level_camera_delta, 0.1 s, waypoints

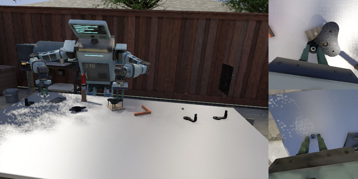R -752 498 1465, 0 100 0, 100 0 -1, 27. L -89 448 1294, 0 100 0, -100 0 2, 26. Base. Camera 522, 1 28 96, 100 -5 0

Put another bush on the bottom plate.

R500510500501501501500 L500499500500500500500
